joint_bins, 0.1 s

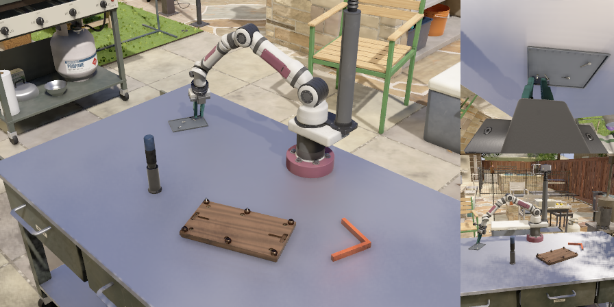R joints 80 55 80 -33 35 -133, 48 -550 30, -15 -31 -94, 89 -45 0, 14. Camera 1370 1070 1114, -58 -63 -52, -72 69 -3

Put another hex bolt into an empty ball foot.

128 129 126 128 129 127 32
